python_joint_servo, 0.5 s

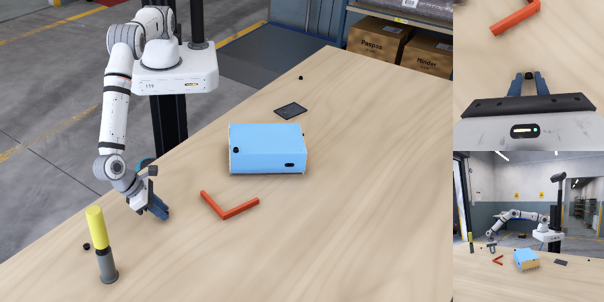R joints 10 71 64 41 60 53, 725 15 17, -2 58 -81, 100 3 0, 27. Torso joints 532. Base. Camera 1716 123 978, -80 6 -60, 8 100 0
arm.servo_j([0.172, 1.246, 1.114, 0.720, 1.054, 0.917])
arm.gripper.move(0.027)
torso.move(0.532)
base.move(0.000, 0.000, 0.000)

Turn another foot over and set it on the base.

arm.servo_j([0.052, 1.154, 1.210, 0.348, 0.830, 1.255])
